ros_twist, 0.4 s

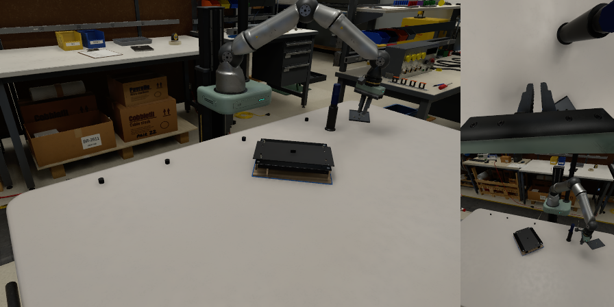R 536 359 91, -10 -6 -99, -99 -10 10, 12. Base. Camera 1297 -917 576, -72 52 -46, 59 81 1

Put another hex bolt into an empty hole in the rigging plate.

twist: {linear: {x: -0.117, y: 0.184, z: -0.018}, angular: {x: 0.08, y: 0.08, z: 1.32}}
gripper: {position: 0.012}
cmd_vel: {linear: {x: 0.000, y: 0.000}, angular: {z: 0.000}}
